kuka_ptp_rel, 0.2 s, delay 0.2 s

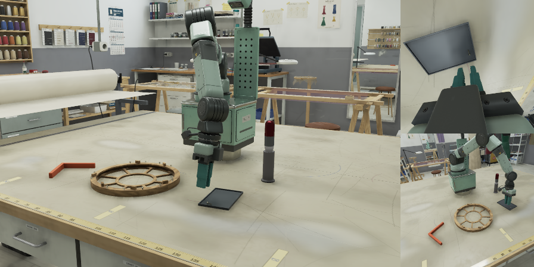R joints -22 59 12 91 -37 30 -35, 486 225 60, 14 -6 -99, 99 9 13, 17. Camera 1460 827 465, -83 -52 -22, -53 85 0

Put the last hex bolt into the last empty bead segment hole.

PTP_REL {A1 0.32, A2 1.59, A3 0.42, A4 -1.17, A5 -0.23, A6 -0.61, A7 -1.08}
